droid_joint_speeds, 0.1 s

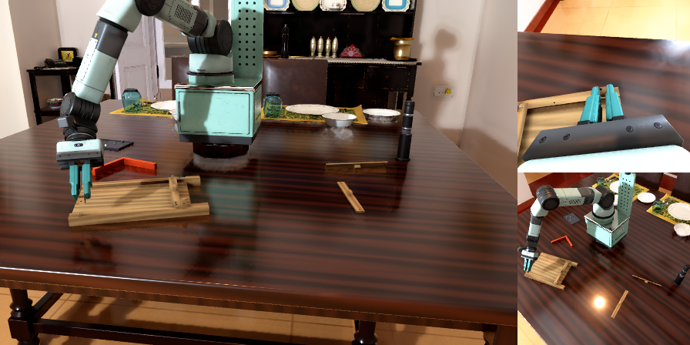R joints 14 66 -17 93 -67 -47 -142, 602 -188 68, 67 29 -69, 37 -93 -2, 13. Camera 1437 313 429, -94 -12 -33, -13 99 1

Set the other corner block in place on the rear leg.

[0.02, 0.15, 0.01, -0.12, 0.04, -0.01, -0.03, 1.00]
